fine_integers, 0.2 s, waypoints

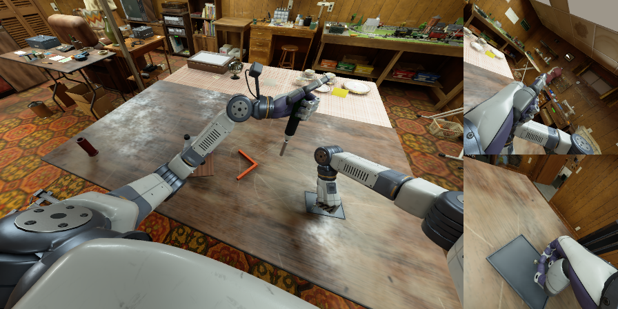R 512 -214 19, 0 -1 -100, -90 -44 0, 0, tips 18 40 106, 19 55 107, 6 45 63, -10 43 56, -22 42 51. L 533 -62 416, -26 -96 -4, -96 26 -4, 0, tips 65 -95 80, 23 -36 61, 5 -31 62, -11 -29 59, -28 -41 72. Base. Head 22 49. Camera 122 29 654, 60 24 -76, 37 -93 0
51200,-21386,1886,26590,-16657,112,0,1764,4006,10551,1883,5466,10734,639,4476,6261,-990,4285,5568,-2183,4209,5079,53286,-6194,41590,10142,-13872,10283,0,6494,-9527,7998,2269,-3601,6145,529,-3068,6222,-1114,-2851,5949,-2809,-4055,7249,0,0,0,3839,8619

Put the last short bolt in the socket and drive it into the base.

51162,-21293,2486,26590,-16660,114,0,1951,5069,9937,2180,4361,10025,637,4459,6328,-1003,4228,5624,-2147,4209,5078,53244,-6191,41643,10175,-13929,10255,0,6472,-9536,8004,2202,-3866,5906,536,-3590,5608,-1124,-3295,5469,-2822,-4051,7087,0,-5,0,3820,8622
